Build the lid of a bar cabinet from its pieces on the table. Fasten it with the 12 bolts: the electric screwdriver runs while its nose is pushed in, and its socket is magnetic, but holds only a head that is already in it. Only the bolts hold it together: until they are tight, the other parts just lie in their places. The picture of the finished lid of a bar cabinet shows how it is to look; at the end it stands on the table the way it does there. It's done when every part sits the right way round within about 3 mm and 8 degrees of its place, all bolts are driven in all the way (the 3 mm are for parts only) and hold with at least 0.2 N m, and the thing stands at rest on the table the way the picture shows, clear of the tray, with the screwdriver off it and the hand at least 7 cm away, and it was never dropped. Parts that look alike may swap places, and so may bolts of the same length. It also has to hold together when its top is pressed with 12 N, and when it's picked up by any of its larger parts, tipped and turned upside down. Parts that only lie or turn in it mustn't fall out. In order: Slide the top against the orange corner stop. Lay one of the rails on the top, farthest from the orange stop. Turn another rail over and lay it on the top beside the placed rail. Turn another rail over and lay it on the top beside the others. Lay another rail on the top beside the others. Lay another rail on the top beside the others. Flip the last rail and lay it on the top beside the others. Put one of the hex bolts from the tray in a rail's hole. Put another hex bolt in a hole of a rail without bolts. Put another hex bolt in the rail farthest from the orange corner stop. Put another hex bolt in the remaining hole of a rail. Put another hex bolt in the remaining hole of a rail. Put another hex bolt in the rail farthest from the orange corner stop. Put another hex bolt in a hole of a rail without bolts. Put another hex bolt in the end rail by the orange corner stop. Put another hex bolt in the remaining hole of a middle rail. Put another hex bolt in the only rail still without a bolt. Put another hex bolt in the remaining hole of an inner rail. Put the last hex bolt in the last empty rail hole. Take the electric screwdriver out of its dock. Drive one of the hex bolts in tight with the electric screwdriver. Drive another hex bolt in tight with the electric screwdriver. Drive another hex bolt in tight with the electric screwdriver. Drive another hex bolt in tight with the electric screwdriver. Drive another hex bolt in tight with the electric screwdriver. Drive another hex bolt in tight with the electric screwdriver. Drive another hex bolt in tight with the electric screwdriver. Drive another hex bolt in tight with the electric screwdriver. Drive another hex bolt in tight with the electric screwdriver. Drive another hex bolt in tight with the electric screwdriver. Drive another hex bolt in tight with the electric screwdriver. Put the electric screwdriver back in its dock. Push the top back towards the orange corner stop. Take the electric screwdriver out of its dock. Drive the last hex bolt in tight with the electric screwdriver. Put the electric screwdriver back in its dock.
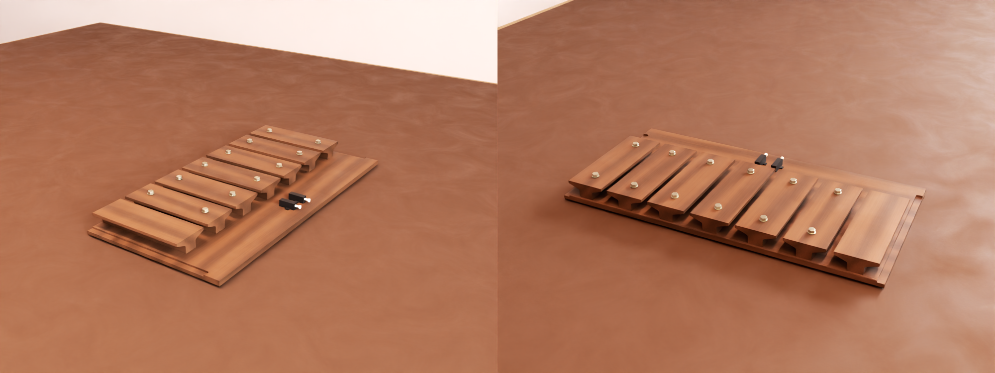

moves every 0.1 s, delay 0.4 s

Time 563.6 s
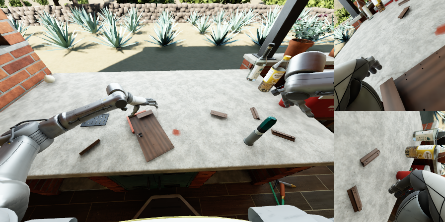C546 R642585337555570454533533588104t509490633i525612635m506613635r489613631e636501262 L461633373502600501414502449104t506539615i525358612m507358612r489357608e377586299

R501510497498492515500
R496512500499490516500e512523494
R490514505500488517500
R483515510502486517500e513534502
